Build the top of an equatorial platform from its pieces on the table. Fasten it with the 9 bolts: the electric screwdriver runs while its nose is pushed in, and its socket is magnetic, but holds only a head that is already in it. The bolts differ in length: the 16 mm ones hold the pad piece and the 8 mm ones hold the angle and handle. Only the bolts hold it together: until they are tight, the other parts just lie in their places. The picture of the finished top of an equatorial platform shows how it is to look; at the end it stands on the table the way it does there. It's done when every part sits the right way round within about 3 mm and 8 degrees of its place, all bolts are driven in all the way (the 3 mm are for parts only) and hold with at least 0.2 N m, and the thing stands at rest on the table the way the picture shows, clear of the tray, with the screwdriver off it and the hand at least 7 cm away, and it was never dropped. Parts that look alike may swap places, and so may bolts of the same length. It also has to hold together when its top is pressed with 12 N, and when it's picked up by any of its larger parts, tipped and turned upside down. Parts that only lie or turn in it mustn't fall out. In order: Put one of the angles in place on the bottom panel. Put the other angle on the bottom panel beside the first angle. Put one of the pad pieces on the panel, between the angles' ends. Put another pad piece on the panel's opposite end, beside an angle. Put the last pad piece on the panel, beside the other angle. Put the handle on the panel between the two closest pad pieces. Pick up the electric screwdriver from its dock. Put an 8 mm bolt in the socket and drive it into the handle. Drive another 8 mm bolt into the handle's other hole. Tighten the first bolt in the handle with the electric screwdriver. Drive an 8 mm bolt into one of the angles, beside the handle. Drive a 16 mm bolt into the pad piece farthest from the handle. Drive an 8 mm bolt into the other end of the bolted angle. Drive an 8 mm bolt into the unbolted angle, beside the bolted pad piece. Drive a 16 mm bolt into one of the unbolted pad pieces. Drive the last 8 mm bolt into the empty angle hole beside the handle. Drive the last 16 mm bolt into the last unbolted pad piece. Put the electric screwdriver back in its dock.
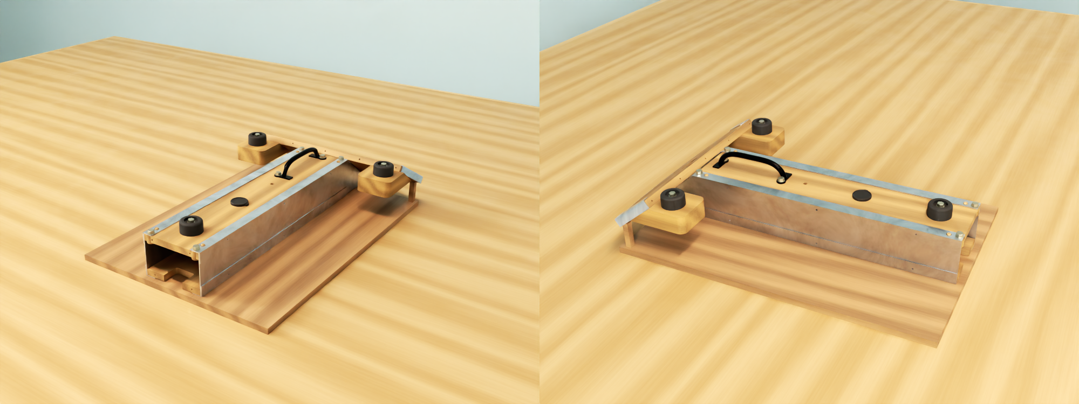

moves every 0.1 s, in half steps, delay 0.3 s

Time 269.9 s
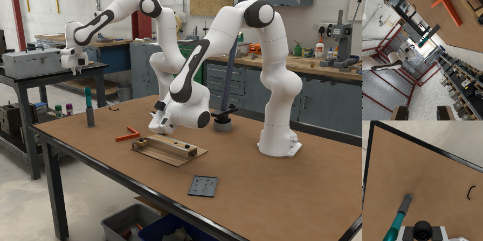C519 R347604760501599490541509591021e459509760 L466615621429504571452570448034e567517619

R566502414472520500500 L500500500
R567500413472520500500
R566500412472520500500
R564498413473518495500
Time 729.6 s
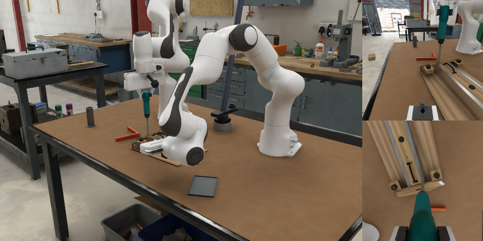C519 R456609650503600497416501446034e478506757 L471639587451515586587499550002e546540601

R499432494
R504426485
R509434464
R513450443500502500500
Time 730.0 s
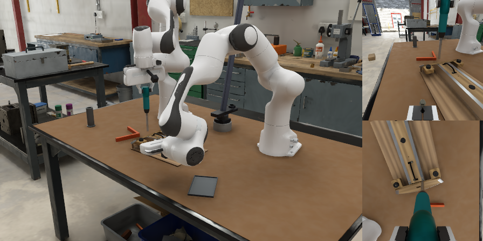C519 R456602650502600497416501446034e479506760 L471639587451515586587499550002e546540601

R517472423
R520482407
R522492399500502500500
R520492397497504500500
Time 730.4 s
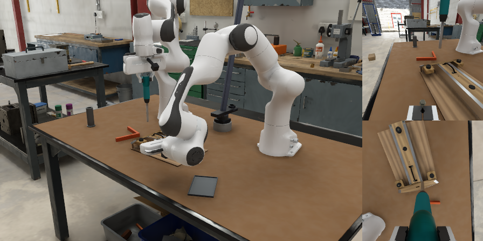C519 R457589643502600498416501446034e479506759 L472639587451515586587499550002e546540601

R522492399
R523492397497502500500
R522490399499502502500
R517490405
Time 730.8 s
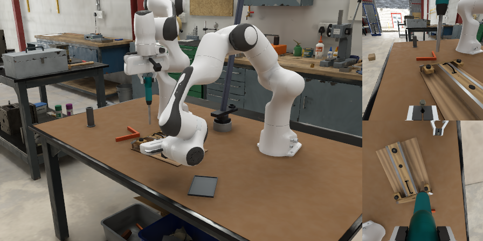C519 R462586623502600498415501448034e476508741 L471639587451515586587499550002e546540601

R515490419498502499500
R513494438498502499500
R509494461
R505496481
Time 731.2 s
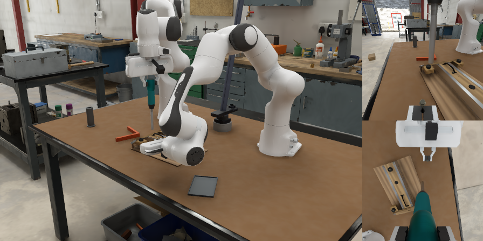C519 R466584602502600498414500449034e474515722 L471639587451515586587499550002e546540601

R501496493
hold
hold
hold
